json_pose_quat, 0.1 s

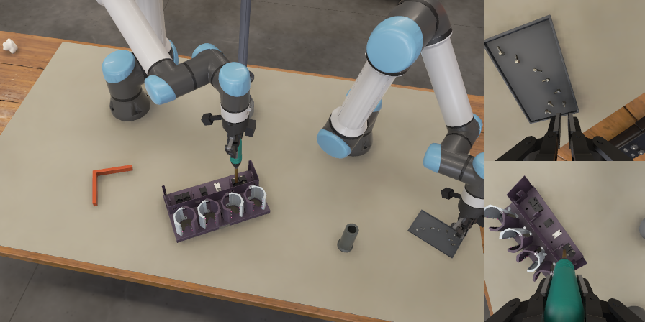R 345 53 987, -1 0 -100, -100 8 1, 36. L 391 762 811, 15 14 -98, -71 71 -1, 10. Camera 1122 219 2011, -58 -11 -81, -19 98 0
{"right": {"position": [0.345, 0.053, 0.987], "rotation": [0.002, 0.677, -0.736, -0.003], "gripper": 0.036}, "left": {"position": [0.391, 0.762, 0.811], "rotation": [0.094, -0.381, 0.919, 0.036], "gripper": 0.010}}

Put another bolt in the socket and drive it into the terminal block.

{"right": {"position": [0.345, 0.053, 0.988], "rotation": [0.002, 0.677, -0.736, -0.002], "gripper": 0.026}, "left": {"position": [0.392, 0.762, 0.804], "rotation": [0.097, -0.381, 0.919, 0.043]}}
